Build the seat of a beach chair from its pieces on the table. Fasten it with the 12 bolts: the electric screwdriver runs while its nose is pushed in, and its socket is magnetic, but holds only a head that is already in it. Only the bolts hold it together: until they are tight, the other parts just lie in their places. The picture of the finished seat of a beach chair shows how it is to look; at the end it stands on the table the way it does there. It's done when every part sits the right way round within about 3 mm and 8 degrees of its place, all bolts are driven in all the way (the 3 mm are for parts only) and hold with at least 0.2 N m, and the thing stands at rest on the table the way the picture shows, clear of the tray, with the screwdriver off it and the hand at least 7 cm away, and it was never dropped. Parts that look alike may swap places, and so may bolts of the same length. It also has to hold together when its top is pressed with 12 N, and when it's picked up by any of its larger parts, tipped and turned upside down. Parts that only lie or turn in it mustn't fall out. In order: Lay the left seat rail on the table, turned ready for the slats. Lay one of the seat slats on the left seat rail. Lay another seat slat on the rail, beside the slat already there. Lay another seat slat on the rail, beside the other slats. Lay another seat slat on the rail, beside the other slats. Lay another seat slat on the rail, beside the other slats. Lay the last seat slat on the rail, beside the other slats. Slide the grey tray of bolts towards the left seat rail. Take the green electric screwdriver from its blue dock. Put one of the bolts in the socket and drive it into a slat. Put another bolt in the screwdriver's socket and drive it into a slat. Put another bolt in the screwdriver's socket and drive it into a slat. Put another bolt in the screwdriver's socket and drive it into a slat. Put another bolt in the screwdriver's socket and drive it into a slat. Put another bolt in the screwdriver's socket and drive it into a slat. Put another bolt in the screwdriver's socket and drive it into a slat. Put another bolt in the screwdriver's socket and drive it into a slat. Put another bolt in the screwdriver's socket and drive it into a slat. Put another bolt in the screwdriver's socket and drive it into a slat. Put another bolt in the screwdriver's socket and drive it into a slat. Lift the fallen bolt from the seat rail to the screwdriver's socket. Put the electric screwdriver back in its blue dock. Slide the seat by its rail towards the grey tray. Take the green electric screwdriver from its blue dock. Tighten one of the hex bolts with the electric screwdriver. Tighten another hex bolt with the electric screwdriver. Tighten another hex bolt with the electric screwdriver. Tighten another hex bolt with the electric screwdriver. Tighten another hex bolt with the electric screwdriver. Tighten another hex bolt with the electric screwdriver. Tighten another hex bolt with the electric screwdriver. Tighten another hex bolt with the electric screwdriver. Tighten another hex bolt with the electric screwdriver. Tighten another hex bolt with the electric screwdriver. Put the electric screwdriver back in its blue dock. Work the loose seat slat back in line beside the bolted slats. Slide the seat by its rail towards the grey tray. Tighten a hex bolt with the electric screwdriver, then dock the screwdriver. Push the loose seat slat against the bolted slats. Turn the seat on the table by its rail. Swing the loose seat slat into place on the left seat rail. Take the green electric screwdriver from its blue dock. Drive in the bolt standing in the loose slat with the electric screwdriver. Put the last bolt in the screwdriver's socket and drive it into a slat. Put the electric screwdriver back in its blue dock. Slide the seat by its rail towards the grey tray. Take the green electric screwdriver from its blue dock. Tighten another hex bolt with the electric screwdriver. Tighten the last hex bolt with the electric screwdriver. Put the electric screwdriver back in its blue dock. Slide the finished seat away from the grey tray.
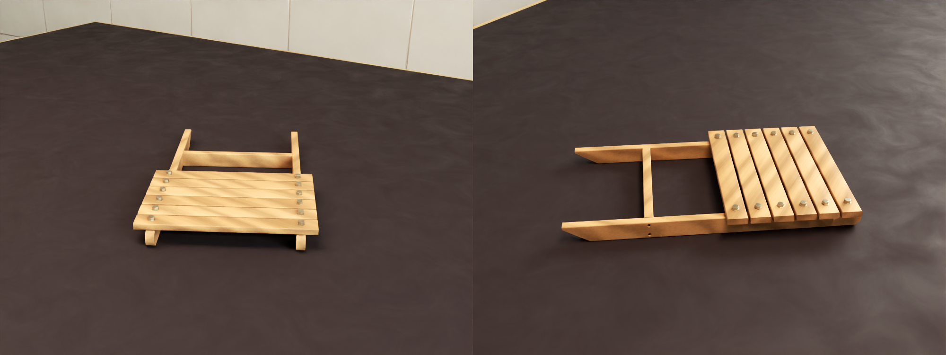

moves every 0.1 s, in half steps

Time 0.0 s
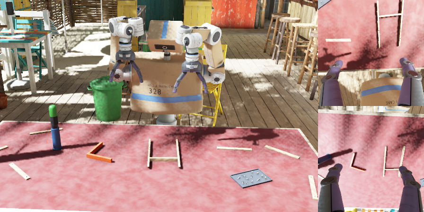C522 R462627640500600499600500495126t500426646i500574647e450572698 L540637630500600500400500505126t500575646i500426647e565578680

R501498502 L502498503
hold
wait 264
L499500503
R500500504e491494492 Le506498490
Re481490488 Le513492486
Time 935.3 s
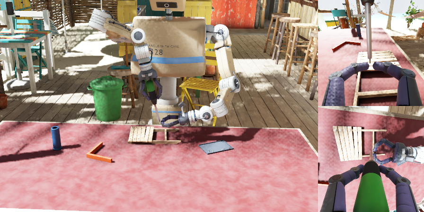C522 R493651646521598496598479495028t500478645i500523646e431561665 L504687646403524505505500600009t500513630i500488630e597649687

R441504465500500521500e513488502 L518494503499500498500t500503500
R440522452502500527500 L534496506500498496500i500499500
R453534455501500525500 L540514516499496491500
R468540468500500521500 L533532525500494488500
R482536485499498514500 L518538527498496489500
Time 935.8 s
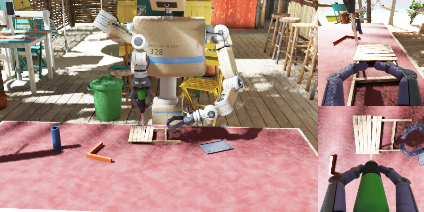C522 R481659636502600498600498495028t500478645i500523646e437562663 L512691649405531502502500600012t500515630i500486631e603650692

R494530497501498509500 L505536525500496493500
R499514503 L499528522500498496500
R499502503 L498520517500498496500
L499510510
hold
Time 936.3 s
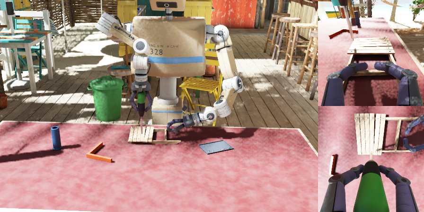C522 R480663635499600498600501495028t500478645i500523646e440565662 L512697652406534500500500600012t500515630i500486631e604652696

hold
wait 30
R499498503
R502506503
R502514503
R502512503
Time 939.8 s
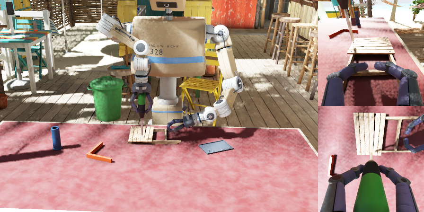C522 R480665635499600498600501495028t500478645i500523646e441566661 L512697652406535500500500600012t500515630i500486631e604652696

R499508503
R499502503
R499500503
hold
hold
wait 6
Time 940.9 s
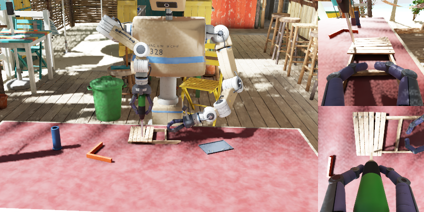C522 R481667635499600498600500495028t500478645i500523646e441567661 L512697652406535500500500600012t500515630i500486631e604652696

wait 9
R499498503
hold
R499498503
R499500503
hold
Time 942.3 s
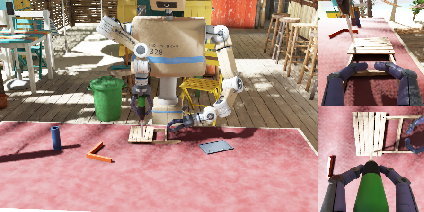C522 R481667636499600498600501495028t500478645i500523646e441568661 L512697652406535500500500600012t500515630i500486631e604652696

R499500503
hold
hold
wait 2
R498496501
hold
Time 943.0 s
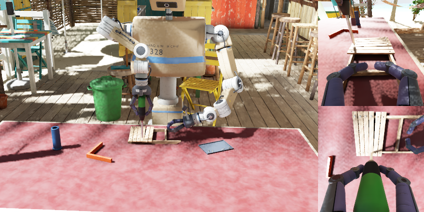C522 R481668635499600498600501495028t500478645i500523646e441568661 L512697652406535500500500600012t500515630i500486631e604652696

R499496503
hold
hold
hold
hold
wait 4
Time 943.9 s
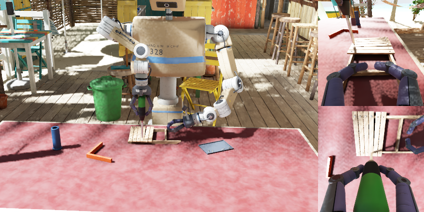C522 R481668635499600498600500495028t500478645i500523646e441568661 L512697652406535500500500600012t500515630i500486631e604652696

hold
R499496503
R501498502
R501500502
R501500502
R499500503
R499500503
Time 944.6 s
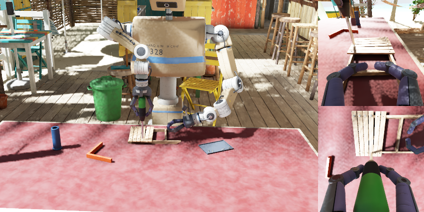C522 R481669635499600498600501495028t500478645i500523646e442569660 L512697652406535500500500600012t500515630i500486631e604652696

R499500503
hold
R499498503
hold
hold
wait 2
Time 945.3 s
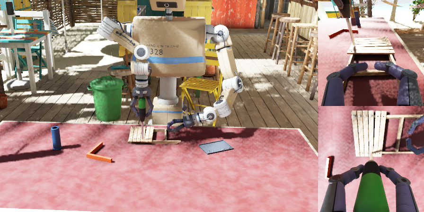C522 R481670635499600498600501495028t500478645i500523646e442570660 L512697652406535500500500600012t500515630i500486631e604652696

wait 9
R499500503
R499502503
R499504503
R498506501
hold
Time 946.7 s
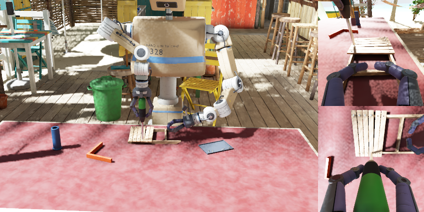C522 R481670635499600498600501495028t500478645i500523646e442570660 L512697652406535500500500600012t500515630i500486631e604652696

Ri500461481
hold
hold
hold
hold
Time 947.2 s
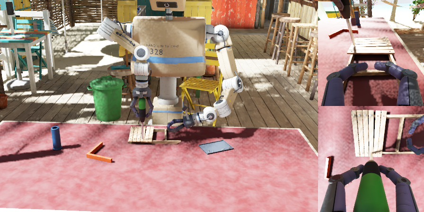C522 R481670635499600498600501495028t500478645i500523646e442570660 L512697652406535500500500600012t500515630i500486631e604652696

R499504503
hold
hold
hold
hold
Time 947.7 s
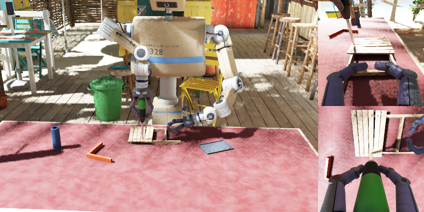C522 R481670635499600498600501495028t500478645i500523646e442570660 L512697652406535500500500600012t500515630i500486631e604652696

hold
hold
R499504503
hold
hold
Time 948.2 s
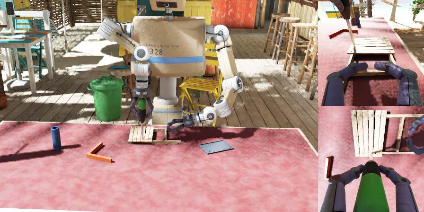C522 R481671635499600498600501495028t500478645i500523646e442571660 L512697652406535500500500600012t500515630i500486631e604652696

hold
hold
hold
R498500501
R499498503
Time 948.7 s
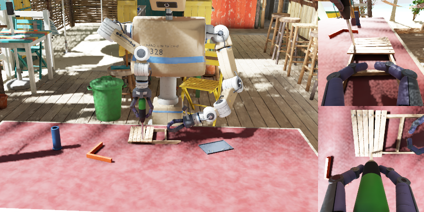C522 R481671635499600498600501496028t500478645i500523646e442571660 L512697652406535500500500600012t500515630i500486631e604652696

R499496503
hold
hold
hold
hold
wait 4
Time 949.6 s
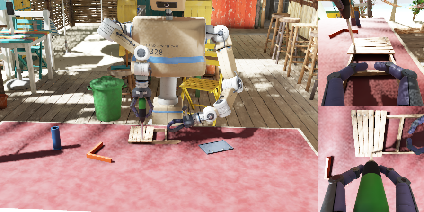C522 R481670635499600498600501495028t500478645i500523646e442570660 L512697652406535500500500600012t500515630i500486631e604652696

hold
hold
hold
hold
hold
hold
hold
hold
hold
Rt500526488
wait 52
